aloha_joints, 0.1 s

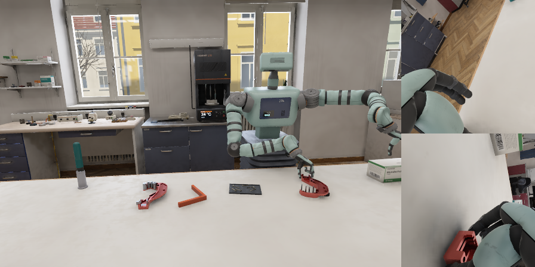R joints 39 16 -62 107 26 -85 29, 416 60 12, 46 -21 -86, 41 91 0, 23, tips 13 14 105, 12 61 105, 5 37 53. L joints 72 78 -70 99 85 -101 131, 550 421 158, 0 0 -100, -53 -85 0, 60, tips 13 -3 105, 17 -75 106, 3 -76 105. Torso joints 223. Base. Camera 1516 -540 515, -97 6 -22, 6 100 -3
[1.257, 1.362, -1.220, 1.722, 1.477, -1.756, 2.294, 0.74, 0.013, -0.003, 0.105, 0.017, -0.075, 0.106, 0.003, -0.076, 0.105, 0.685, 0.271, -1.076, 1.872, 0.448, -1.486, 0.503, 0.29, 0.013, 0.014, 0.105, 0.012, 0.061, 0.105, 0.005, 0.037, 0.053, 0.223, 0.000, 0.000, 0.000]

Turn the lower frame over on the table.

[1.257, 1.362, -1.220, 1.722, 1.477, -1.756, 2.294, 0.74, 0.013, -0.003, 0.105, 0.017, -0.075, 0.106, 0.003, -0.077, 0.105, 0.690, 0.270, -1.059, 1.896, 0.472, -1.519, 0.502, 0.10, 0.015, 0.039, 0.098, 0.017, 0.037, 0.097, 0.005, 0.037, 0.053, 0.223, 0.000, 0.000, 0.000]
